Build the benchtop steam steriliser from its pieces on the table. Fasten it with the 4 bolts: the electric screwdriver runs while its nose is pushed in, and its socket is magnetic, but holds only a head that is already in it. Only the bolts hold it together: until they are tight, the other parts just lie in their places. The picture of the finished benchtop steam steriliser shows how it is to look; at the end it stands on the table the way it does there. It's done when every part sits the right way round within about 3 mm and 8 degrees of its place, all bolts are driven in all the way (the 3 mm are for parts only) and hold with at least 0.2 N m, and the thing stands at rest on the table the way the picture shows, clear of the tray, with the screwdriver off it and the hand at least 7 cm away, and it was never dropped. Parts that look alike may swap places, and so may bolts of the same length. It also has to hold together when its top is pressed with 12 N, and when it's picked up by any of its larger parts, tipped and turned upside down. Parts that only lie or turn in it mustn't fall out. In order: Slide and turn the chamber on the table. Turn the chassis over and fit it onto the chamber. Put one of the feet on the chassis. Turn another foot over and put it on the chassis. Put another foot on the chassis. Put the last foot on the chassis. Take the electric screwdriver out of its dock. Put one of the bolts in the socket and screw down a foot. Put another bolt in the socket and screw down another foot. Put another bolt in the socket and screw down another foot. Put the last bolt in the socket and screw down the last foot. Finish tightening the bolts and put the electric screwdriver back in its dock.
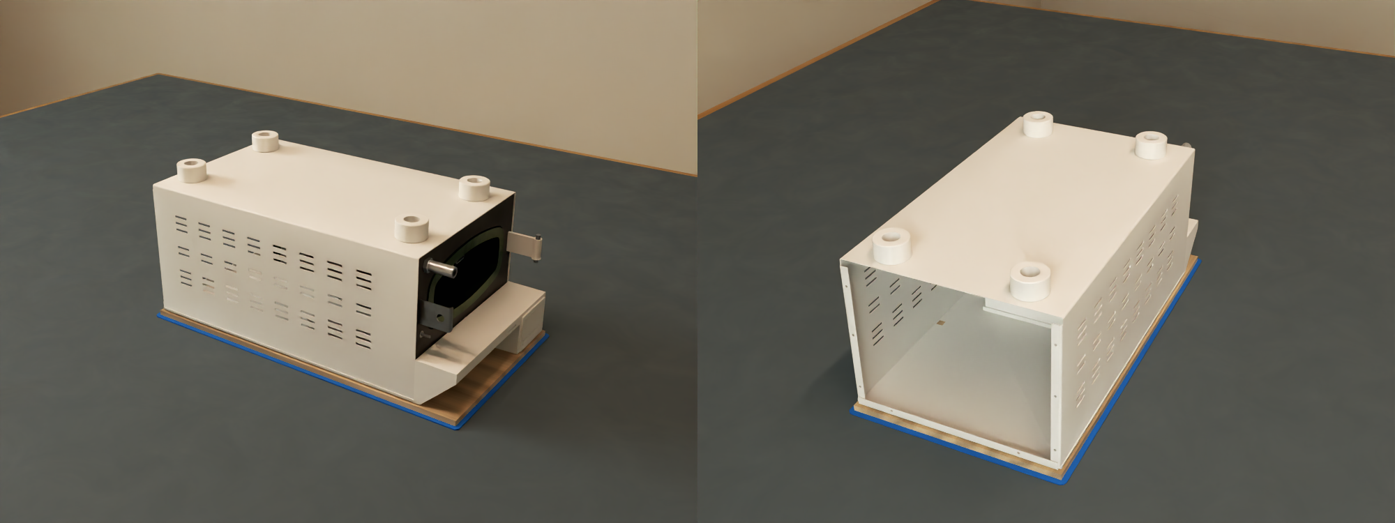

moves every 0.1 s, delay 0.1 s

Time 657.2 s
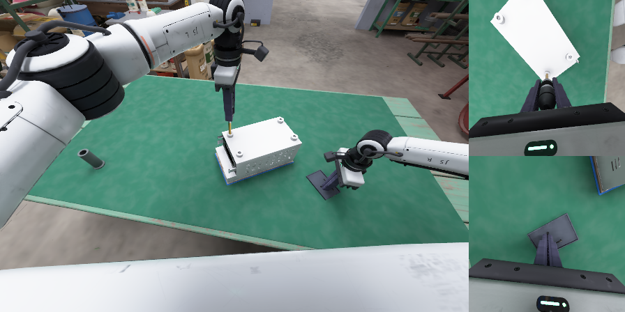C554 R593645316500600500521500598002e632541264 L498589357501600499483499401030e450527300

hold
hold
hold
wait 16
R499494501 L500503501
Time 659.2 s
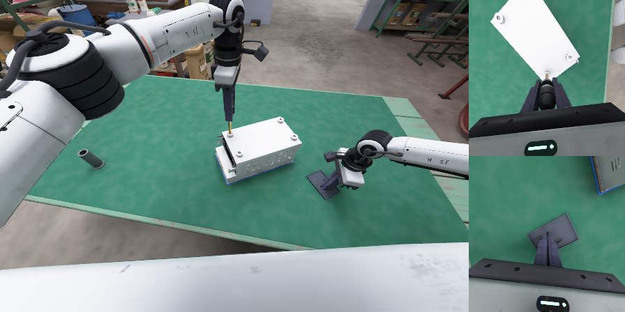C554 R593645316500600500521500598002e632541264 L498589357501600499483499401030e450527300

R496485500501500501500 L500501501
R485481499502501506500 L500498501
R469483498503503512500 L501496501
R458486500504503515500 L501492501
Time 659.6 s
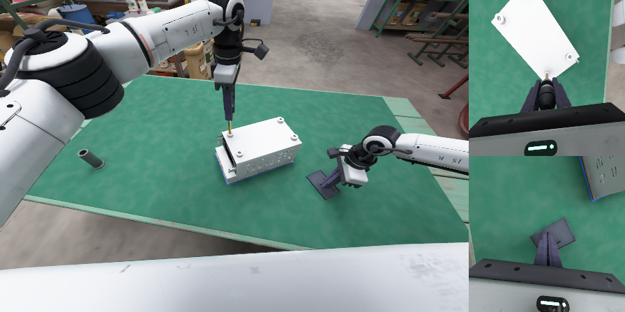C554 R586638316491600503523499597002e634540260 L498588356501600499483499401030e450526300

R455487501505503516500 L501485501
R454486500505503517500 L502483496500498499500
R454486499505503518500 L505487490498496497500
R454486499505503518500 L507490483495493494500
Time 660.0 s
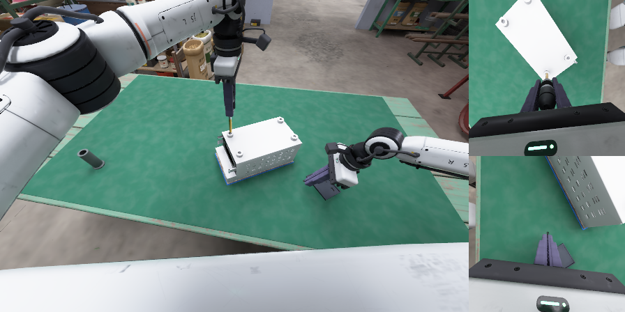C554 R566632316467594511528498596002e635540257 L500582355503600498486498401030e449523300

R454485498505504517500 L508493477493490491500
R455484499505504517500 L509496473492488490500
R455483499505503517500e500501501 L509499471491487490500
R457483499505503516500 L510502470491487490500
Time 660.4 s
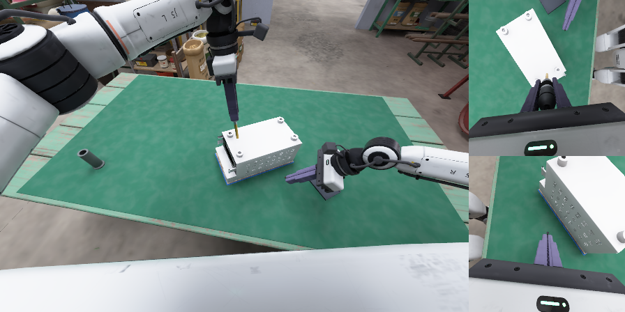C554 R546625315445581520533499594002e635541257 L504580344518598489503488401030e437526300

R460484500505503515500 L511505470491488489500
R466487499504502513500 L511510470491488489500
R476491499503502509500 L511515471491487489500
R486495499502501506500 L510518473491488490500
